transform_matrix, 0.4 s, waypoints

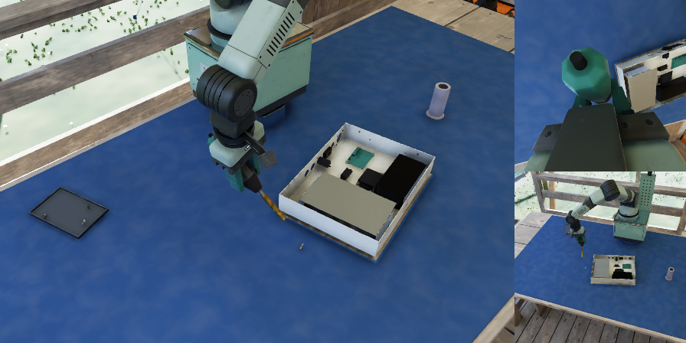R 330 -305 167, -7 21 -98, -13 97 22, 38. Camera 876 -760 830, -55 49 -68, 67 74 0
matrix: -0.989 -0.127 -0.070 0.330 -0.139 0.968 0.209 -0.305 0.041 0.216 -0.976 0.167; gripper: 0.038

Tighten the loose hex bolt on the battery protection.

matrix: -0.939 -0.089 -0.332 0.388 -0.146 0.978 0.151 -0.197 0.311 0.190 -0.931 0.190; gripper: 0.028
